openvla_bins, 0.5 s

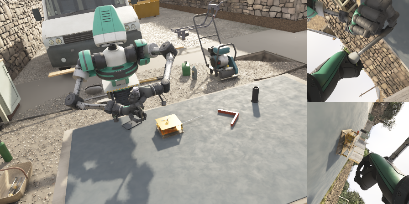R -59 108 1240, 59 54 -60, 81 -37 45, 0, tips 17 41 106, 19 54 108, 7 44 70, -10 41 63, -22 39 57. L -117 14 1130, -51 51 -70, 83 8 -55, 0, tips 35 -65 102, 20 -38 68, 6 -37 68, -9 -32 64, -22 -31 61. Base. Camera 1563, -14 -87 -47

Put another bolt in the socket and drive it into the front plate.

128 128 128 128 128 128 0 128 128 128 128 128 128 128 128 128 128 128 128 128 128 128 126 123 125 128 128 128 0 128 128 128 127 128 128 128 128 128 128 128 128 128 128 128 128 128 128
